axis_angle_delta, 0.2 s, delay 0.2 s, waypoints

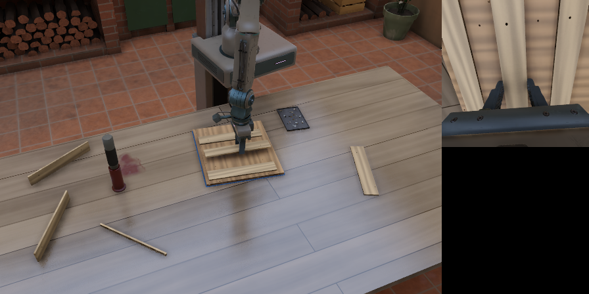R 390 -205 43, 0 0 -100, -95 31 0, 42. Base. Camera 1375 -875 1097, -64 38 -66, 52 86 0

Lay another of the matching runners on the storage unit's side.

position: -0.2 -0.4 -1.2; rotation: -0.93 0.24 -0.27 0.1; gripper: 3.3
base: 0.0 0.0 0.0
